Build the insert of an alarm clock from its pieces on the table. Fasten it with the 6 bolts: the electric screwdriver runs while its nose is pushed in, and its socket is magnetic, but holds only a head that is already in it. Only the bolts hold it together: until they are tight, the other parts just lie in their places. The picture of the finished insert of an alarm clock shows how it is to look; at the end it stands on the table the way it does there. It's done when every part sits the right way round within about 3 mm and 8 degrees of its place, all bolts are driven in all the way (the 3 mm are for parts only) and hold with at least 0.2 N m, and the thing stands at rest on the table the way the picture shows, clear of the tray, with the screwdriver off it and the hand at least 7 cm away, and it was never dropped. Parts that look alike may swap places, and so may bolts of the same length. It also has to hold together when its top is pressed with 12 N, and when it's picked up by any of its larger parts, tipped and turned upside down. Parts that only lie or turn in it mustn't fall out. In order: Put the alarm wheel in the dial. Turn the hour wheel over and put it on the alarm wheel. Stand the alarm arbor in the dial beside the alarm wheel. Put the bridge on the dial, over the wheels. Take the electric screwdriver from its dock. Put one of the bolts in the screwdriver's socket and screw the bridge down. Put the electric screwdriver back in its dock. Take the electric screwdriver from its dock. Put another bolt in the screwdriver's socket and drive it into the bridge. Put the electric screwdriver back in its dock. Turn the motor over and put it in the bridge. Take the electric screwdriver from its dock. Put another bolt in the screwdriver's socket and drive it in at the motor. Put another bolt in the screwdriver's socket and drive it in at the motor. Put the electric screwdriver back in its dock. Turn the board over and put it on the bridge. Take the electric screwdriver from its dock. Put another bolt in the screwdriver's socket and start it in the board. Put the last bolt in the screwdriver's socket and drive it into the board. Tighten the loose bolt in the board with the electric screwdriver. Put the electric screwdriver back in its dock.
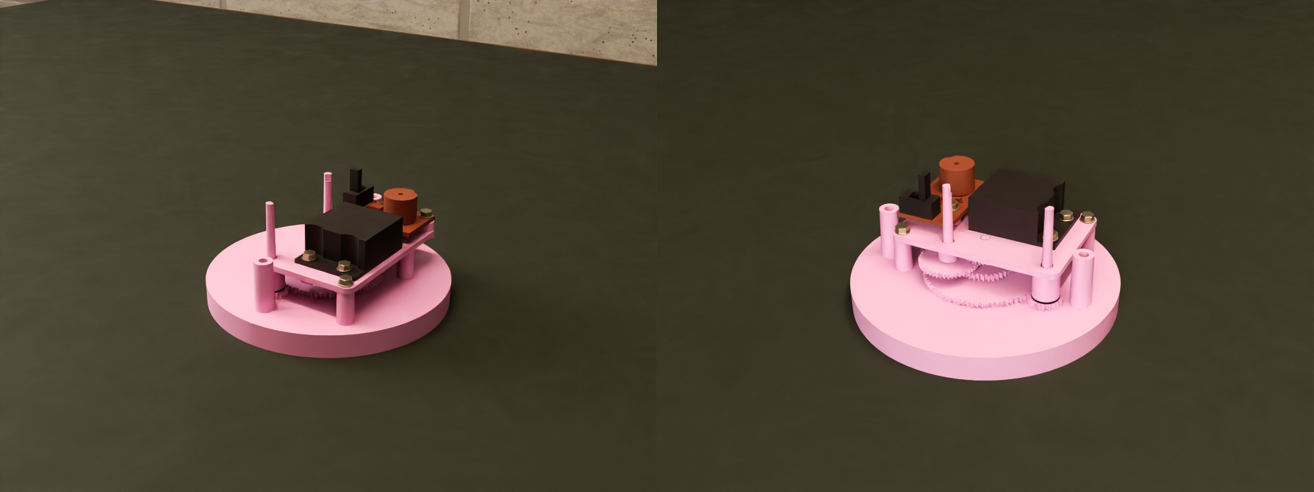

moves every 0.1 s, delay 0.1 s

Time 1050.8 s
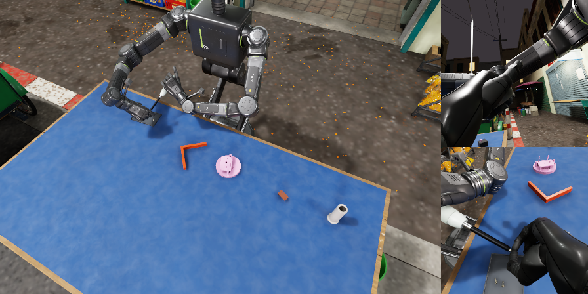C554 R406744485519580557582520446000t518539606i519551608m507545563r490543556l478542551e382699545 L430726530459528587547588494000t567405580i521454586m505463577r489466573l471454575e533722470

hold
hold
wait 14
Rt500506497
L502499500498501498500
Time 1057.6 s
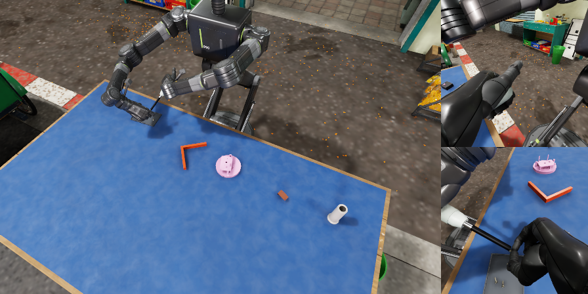C554 R406744485519580557582520446000t518539606i519551608m507545563r490543556l478542551e382699545 L441730524537577552569515429000t567405580i521454585m505463577r489466573l471454575e504665465

hold
hold
L501498500500500500500
hold
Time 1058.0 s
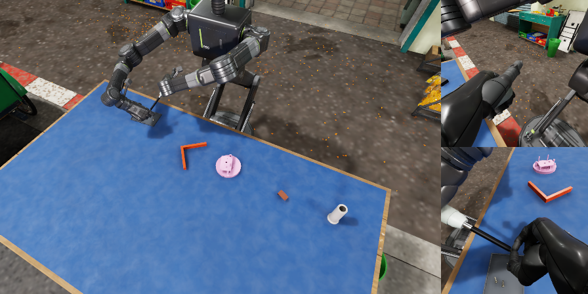C554 R406744485519580557582520446000t518539606i519551608m507545563r490543556l478542551e382699545 L441731524541578548567510427000t567405580i521454585m505463577r489466573l471454575e503663466

L501498500
hold
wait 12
L500498500501499502500
L500498501503497505500
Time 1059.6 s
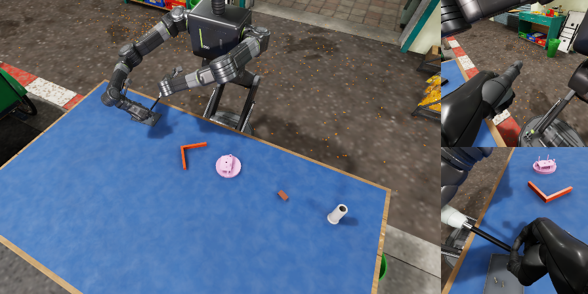C554 R406744485519580557582520446000t518539606i519551608m507545563r490543556l478542551e382699545 L441730524540577549567511427000t567405580i521454585m505463577r489466573l471454575e503663466

Rt502506497 L499498501505496507500
L498499502506496507500
L498499502505495507500
L499499502505495507500
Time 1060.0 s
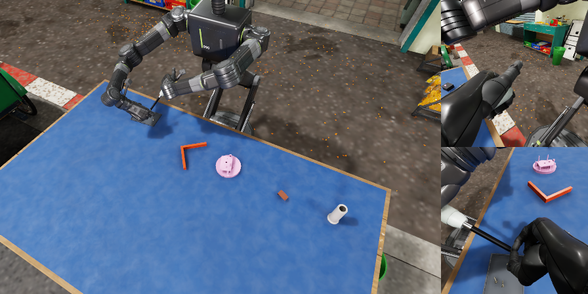C554 R406744485519580557581520446000t518539606i519551608m507545563r490543556l478542551e382699545 L440731525530577557570523432000t567405580i521454585m505463577r489466573l471454575e508668463

L499499502505496507500l500501498
L499499502506496507500
L499499503506496507500
L499498503505495507500
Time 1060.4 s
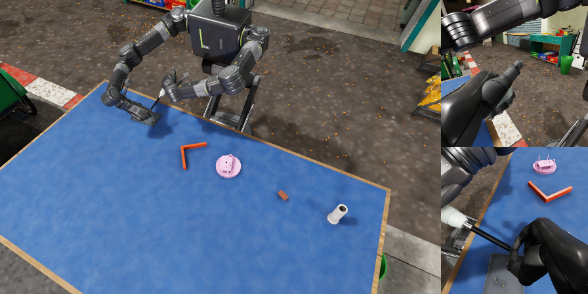C554 R406744485519580557582520446000t518539606i519551608m507545563r490543556l478542551e382699545 L438731526519574565571535439000t567405580i521455585m505463577r489466573l471455574e512675460

L499498503505495507500
L499498502506496507500
L499498502506496507500
L498498502505496507500
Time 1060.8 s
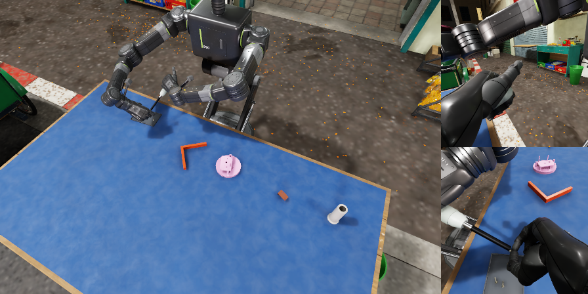C554 R406744485519580557582520446000t518539606i519551608m507545563r490543556l478542551e382699545 L437730527508570571571547447000t567405580i521455585m505463577r489466573l471455574e517682459

L499498502505496507500
L499498502505496507500
L499498501504497505500
L500498500
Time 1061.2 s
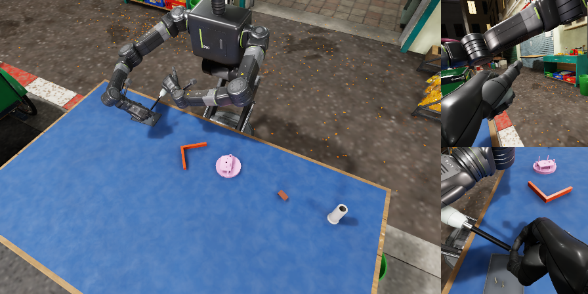C554 R406744485519580557582520446000t518539606i519551608m507545563r490543556l478542551e382699545 L436730528498564576569556454000t567405580i521455585m505463577r489466572l471455574e521689459

hold
hold
hold
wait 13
L500498501501499502500
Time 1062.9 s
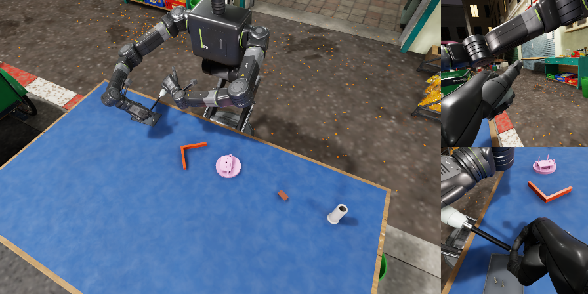C554 R406744485519580557582520446000t518539606i519551608m507545563r490543556l478542551e382699545 L436730528498564577569556455000t567405580i521455585m505463577r489466572l471455574e521689459

L499498501504497505500
L498498502505496507500
L498498502505496507500
L498497501505496507500
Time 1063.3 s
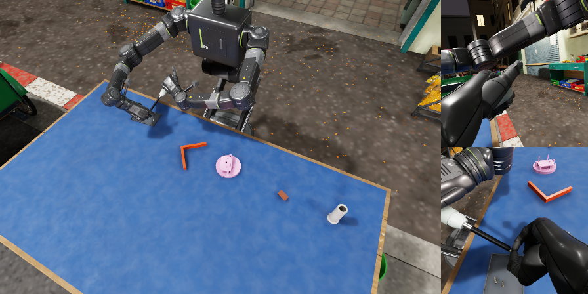C554 R406744485519580557582520446000t518539606i519551608m507545563r490543556l478542551e382699545 L434729529489559580566565462000t567405580i521455585m505464577r489466572l471455574e524696459

L499497501505496507500
L499497501505496507500
L498497501506496507500
L498497501506496507500
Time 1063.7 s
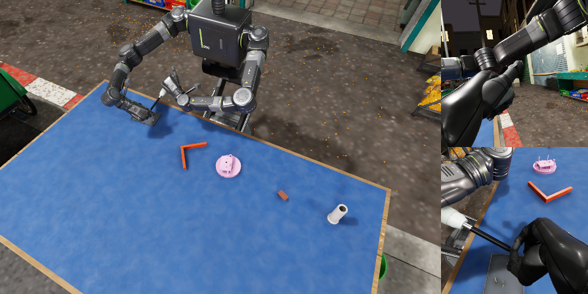C554 R406744485519580557582520446000t518539606i519551608m507545563r490543556l478542551e382699545 L433728530478550584562573472000t567405580i521455585m505464577r489466572l471455574e527705462

L499497501505496507500
L499497500505496507500
L499497500505496507500
L499497501506496507500
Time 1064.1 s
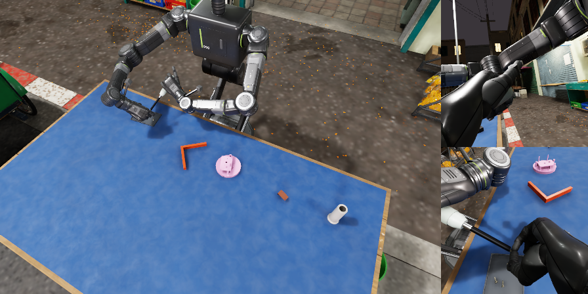C554 R406744485519580557581520446000t518539606i519551608m507545563r490543556l478542551e382699545 L431727530469541586556581482000t567405579i521455585m505464577r489466572l471455574e530713465

L498497501505496506500
L498497500505496506500
L499496500505496507500
L500497500504497505500
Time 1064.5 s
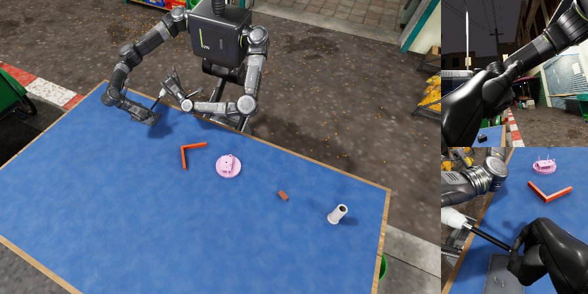C554 R406744485519580557581520446000t518539606i519551608m507545563r490543556l478542551e382699545 L430726530460531586549587492000t567405579i521455585m505464577r489466572l471455574e532721469

hold
hold
hold
hold
hold
L501498500
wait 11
Rt502505497
Rt502504498i501495497
Rt502503498i501496497
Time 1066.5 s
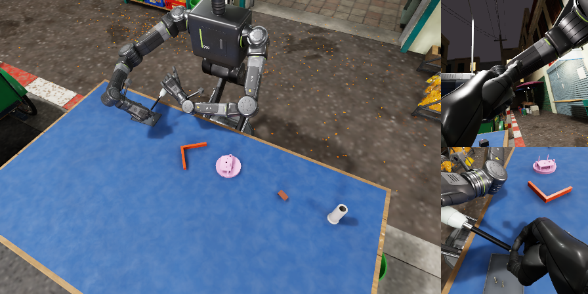C554 R406744485519580557581520446000t518539606i519551608m507545563r490543556l478542551e382699545 L430726530458528586547588494000t567405579i521455585m505464577r489466572l471455574e532722470

Ri501497498m500500501r500500501l500500501
Rt501502499m500499502r500499502l500499502
Rm500499503r500499503
Ri500498498m500499503l501499502
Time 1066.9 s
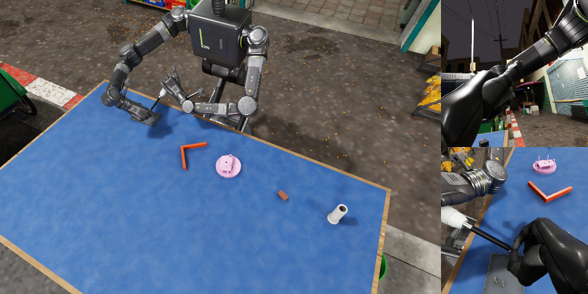C554 R406744485519580557581520446000t518538606i520551608m507544564r490542558l478541553e382699545 L430726530458528586547588494000t567405579i521455585m505464577r489466572l471455574e532722470

Rm500500503r500499502l501499502
Ri500498499r500499502
Rt501501500m500500502
Rr500500501l500500501 L502498501
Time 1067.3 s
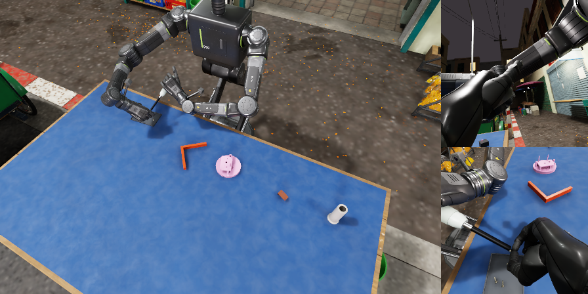C554 R406744485519580557582520446000t518538606i519551608m507544568r490541560l479540555e382699545 L430726530458528586547588494000t567405579i521455585m505464577r489466572l471455574e532722470

Rm500500502r500500501 L503497502
Rl500500501 L504497504
L504496505
L504496505r500499495
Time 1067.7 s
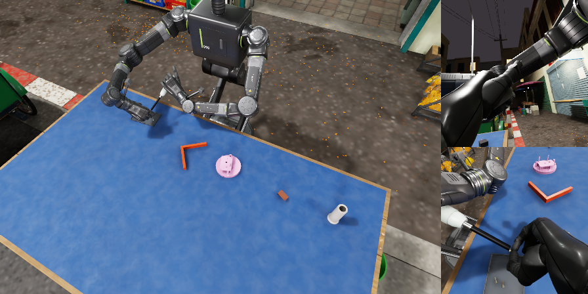C554 R406744485519580557582520446000t518538607i519551608m507544569r490541561l479540556e382699545 L430725531459528587547588494000t567405579i521455585m505464577r489466572l471455574e533722470

L504496504
Rr500500501 L504496504
hold
hold
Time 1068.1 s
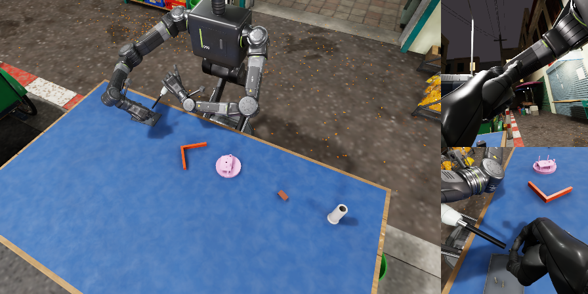C554 R406744485519580557582520446000t518538607i519551608m507544570r490541562l479540556e382699545 L431724533459528587547588494000t567405579i521455585m505464577r489466572l471455574e534722470

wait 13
Rt500502499
hold
hold
hold
